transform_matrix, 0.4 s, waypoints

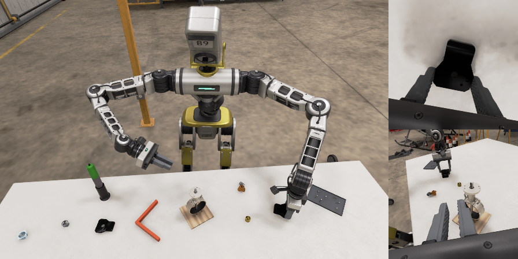R 421 -142 225, 20 91 -35, 98 -19 8, 16. L 477 364 27, 0 0 -100, -97 25 0, 58. Base. Camera 1024 25 944, -75 -7 -65, -7 100 -3
right matrix: -0.011 0.979 0.205 0.421 0.363 -0.187 0.913 -0.142 0.932 0.084 -0.353 0.225; gripper: 0.016
left matrix: -0.248 -0.969 0.003 0.477 -0.969 0.248 -0.004 0.364 0.003 -0.004 -1.000 0.027; gripper: 0.058
base: 0.000 0.000 0.000

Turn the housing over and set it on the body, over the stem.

right matrix: -0.204 0.956 0.209 0.418 0.393 -0.116 0.912 -0.140 0.897 0.269 -0.352 0.242; gripper: 0.028
left matrix: -0.231 -0.973 0.002 0.475 -0.972 0.231 -0.029 0.359 0.028 -0.009 -1.000 0.052; gripper: 0.048
